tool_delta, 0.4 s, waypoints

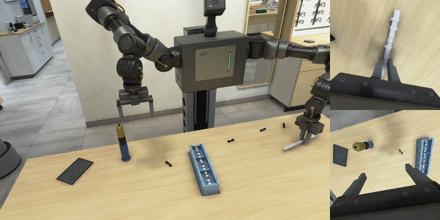R -145 459 742, 0 100 0, 98 0 18, 110. L 661 725 856, 0 100 0, 41 0 -91, 15. Base. Camera 744, -3 51 86, 100 7 0

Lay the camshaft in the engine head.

R500500494 L501499412500500500486
